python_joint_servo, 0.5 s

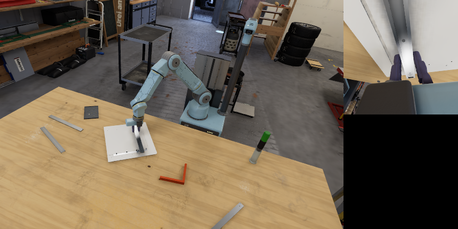R joints 47 41 13 103 -25 44 -75, 470 -312 799, 0 0 -100, 61 -79 0, 24. Torso joints 429. Base. Camera 1409 123 1691, -79 -19 -58, -32 94 12
arm.servo_j([0.815, 0.709, 0.233, 1.801, -0.445, 0.769, -1.305])
arm.gripper.move(0.024)
torso.move(0.429)
base.move(0.000, 0.000, 0.000)

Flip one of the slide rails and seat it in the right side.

arm.servo_j([0.812, 0.725, 0.229, 1.805, -0.442, 0.742, -1.292])
arm.gripper.move(0.000)
